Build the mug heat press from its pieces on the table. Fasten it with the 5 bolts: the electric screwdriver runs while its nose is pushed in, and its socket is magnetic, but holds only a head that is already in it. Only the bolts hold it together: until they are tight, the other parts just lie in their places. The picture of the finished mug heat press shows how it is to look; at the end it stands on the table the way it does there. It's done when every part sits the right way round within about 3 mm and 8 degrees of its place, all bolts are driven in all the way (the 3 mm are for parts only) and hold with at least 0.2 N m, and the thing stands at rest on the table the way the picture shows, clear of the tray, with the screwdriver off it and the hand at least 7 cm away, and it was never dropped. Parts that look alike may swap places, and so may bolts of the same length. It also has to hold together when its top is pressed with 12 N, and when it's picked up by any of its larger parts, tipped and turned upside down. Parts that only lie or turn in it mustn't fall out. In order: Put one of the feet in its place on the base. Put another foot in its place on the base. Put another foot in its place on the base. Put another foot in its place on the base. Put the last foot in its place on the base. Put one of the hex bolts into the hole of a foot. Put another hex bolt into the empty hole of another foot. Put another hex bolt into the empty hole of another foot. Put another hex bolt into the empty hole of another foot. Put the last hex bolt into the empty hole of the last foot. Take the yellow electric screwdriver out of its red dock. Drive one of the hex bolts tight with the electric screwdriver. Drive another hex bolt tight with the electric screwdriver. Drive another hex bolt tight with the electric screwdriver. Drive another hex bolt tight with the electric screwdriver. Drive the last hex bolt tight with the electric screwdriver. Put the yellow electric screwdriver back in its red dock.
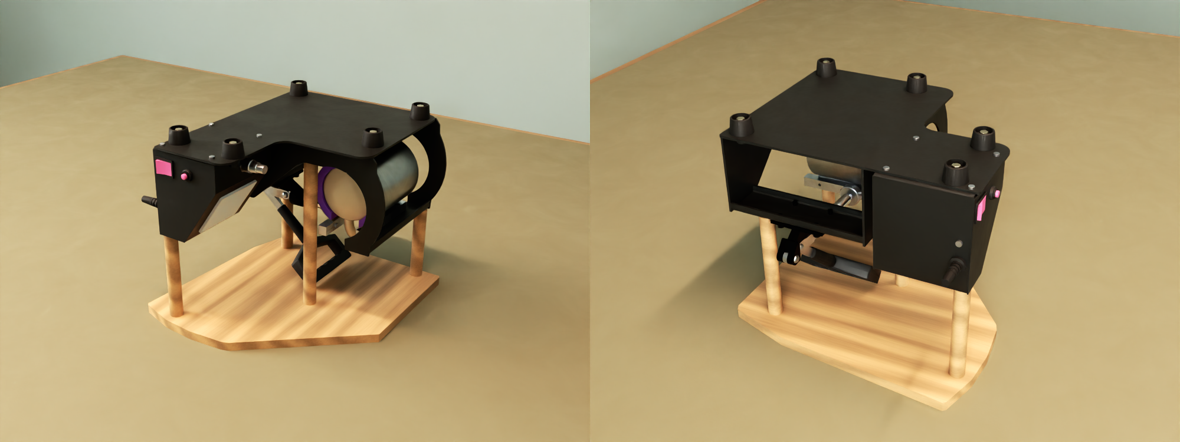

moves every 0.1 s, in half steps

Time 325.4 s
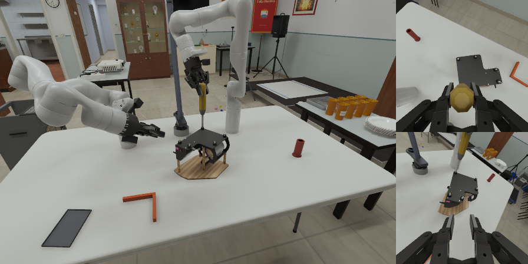C529 R459592414559559556580468449030e355540423 L501574477536587465430500429032e544488534

hold
hold
hold
hold
hold
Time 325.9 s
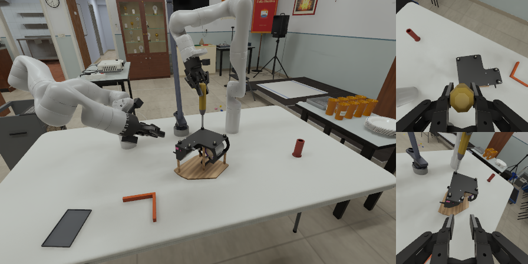C529 R459592414559559556580468449030e355540423 L501574477536587465430500429032e544488534

hold
hold
hold
hold
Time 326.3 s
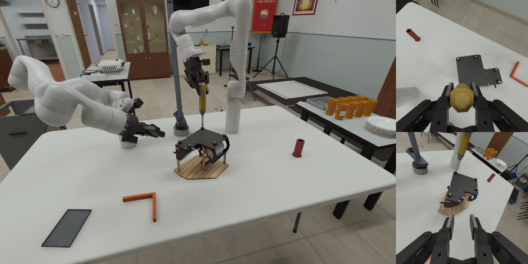C529 R459592414559559556580468449030e355540423 L501574477536587465429500429032e544488534

hold
hold
hold
hold
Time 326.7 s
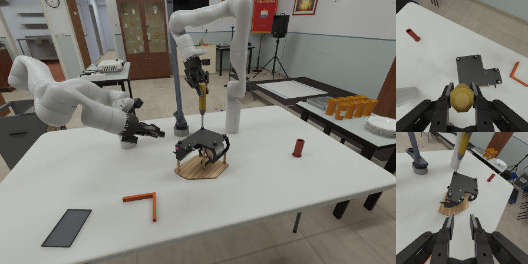C529 R459592414559559556580468449030e355540423 L501574477536587465430500429032e544488534

hold
hold
hold
hold
